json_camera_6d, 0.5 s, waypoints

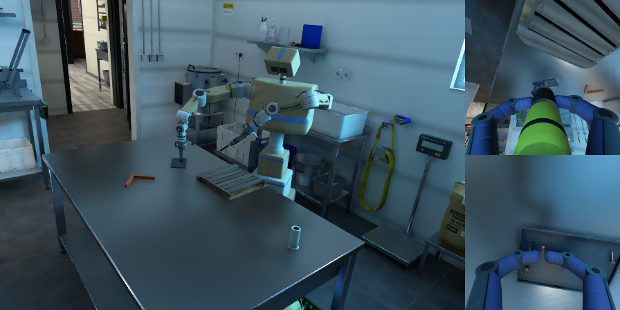R -337 37 2251, -7 90 43, 16 44 -88, 6, tips 0 -12 130, 0 11 131. L 17 -81 2054, -68 57 46, -31 35 -88, 23, tips 0 22 130, 0 -18 130. Base. Camera 894, 7 -93 -37
{"right": {"position": [-0.337, 0.037, 2.251], "rotation": [0.984, -0.008, 0.176, 0.161, 0.439, -0.884], "gripper": 0.006, "thumb": [0.000, -0.012, 0.130], "index": [0.000, 0.011, 0.131]}, "left": {"position": [0.017, -0.081, 2.054], "rotation": [0.668, 0.741, 0.065, -0.306, 0.354, -0.884], "gripper": 0.023, "thumb": [0.000, 0.022, 0.130], "index": [0.000, -0.018, 0.130]}, "base": [0.000, 0.000, 0.000]}

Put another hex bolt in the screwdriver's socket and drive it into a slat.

{"right": {"position": [-0.337, 0.039, 2.252], "rotation": [0.985, -0.008, 0.175, 0.160, 0.443, -0.882], "gripper": 0.006, "thumb": [0.000, -0.011, 0.130], "index": [0.000, 0.011, 0.130]}, "left": {"position": [0.016, -0.083, 2.054], "rotation": [0.664, 0.746, 0.057, -0.311, 0.344, -0.886], "gripper": 0.008, "thumb": [0.000, 0.002, 0.117], "index": [0.000, 0.010, 0.109]}, "base": [0.000, 0.000, 0.000]}
